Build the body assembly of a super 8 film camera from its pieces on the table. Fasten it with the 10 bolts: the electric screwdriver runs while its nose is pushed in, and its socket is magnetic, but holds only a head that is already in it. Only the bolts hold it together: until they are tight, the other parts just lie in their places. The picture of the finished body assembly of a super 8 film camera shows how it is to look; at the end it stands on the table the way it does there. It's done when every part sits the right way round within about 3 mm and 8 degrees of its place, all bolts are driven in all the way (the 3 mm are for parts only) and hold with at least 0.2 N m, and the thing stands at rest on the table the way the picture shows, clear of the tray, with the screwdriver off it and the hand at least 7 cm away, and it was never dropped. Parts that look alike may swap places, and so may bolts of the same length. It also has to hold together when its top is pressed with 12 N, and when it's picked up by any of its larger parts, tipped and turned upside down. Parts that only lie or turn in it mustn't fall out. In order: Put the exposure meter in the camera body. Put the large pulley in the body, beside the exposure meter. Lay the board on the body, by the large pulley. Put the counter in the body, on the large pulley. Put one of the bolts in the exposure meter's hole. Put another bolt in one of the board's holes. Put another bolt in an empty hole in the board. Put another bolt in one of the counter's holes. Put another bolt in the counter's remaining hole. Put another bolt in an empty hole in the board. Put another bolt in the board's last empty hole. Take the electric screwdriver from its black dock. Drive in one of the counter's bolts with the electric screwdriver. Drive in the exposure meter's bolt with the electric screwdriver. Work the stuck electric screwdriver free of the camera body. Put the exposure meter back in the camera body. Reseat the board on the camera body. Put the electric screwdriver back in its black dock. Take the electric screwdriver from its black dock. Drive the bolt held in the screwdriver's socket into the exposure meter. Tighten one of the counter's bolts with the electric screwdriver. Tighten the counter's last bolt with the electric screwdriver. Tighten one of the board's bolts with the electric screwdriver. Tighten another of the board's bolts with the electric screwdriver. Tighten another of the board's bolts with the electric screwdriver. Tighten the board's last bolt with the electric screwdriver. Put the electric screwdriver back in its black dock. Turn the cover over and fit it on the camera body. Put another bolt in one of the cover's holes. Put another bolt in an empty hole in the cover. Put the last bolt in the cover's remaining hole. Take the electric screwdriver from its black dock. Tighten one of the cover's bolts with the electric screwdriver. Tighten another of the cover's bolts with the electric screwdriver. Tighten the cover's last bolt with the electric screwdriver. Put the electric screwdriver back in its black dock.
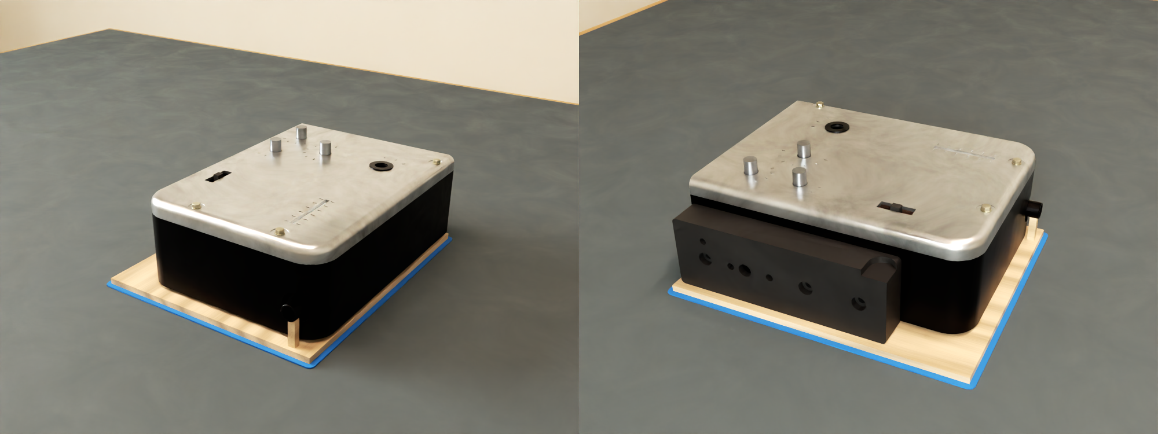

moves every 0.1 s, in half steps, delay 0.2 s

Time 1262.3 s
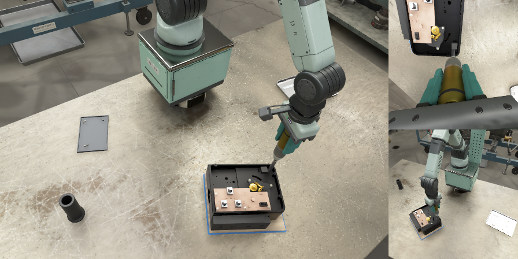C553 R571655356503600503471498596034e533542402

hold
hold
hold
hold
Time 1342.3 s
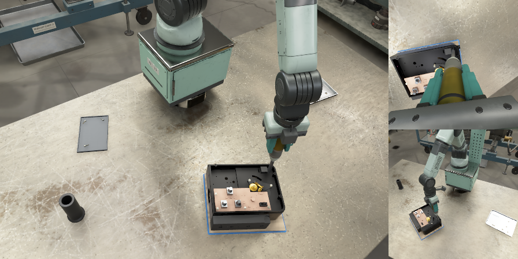C553 R567659355513599502599487507033e540542408

R501508502503502489500
hold
hold
hold
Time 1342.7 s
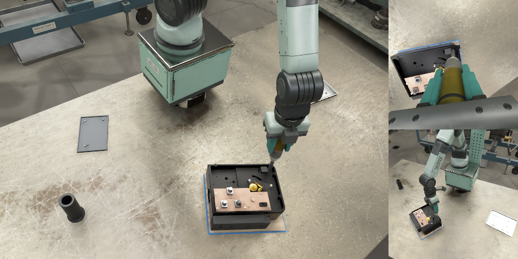C553 R567659355513599502599487506033e541542408

hold
hold
hold
hold
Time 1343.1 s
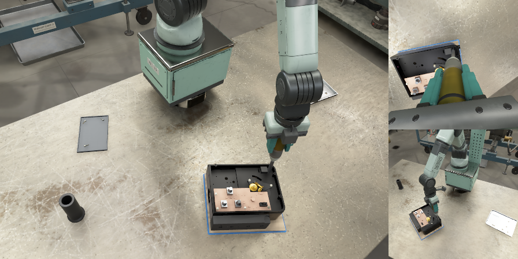C553 R567659355513599502599487506033e541542408

hold
hold
hold
hold
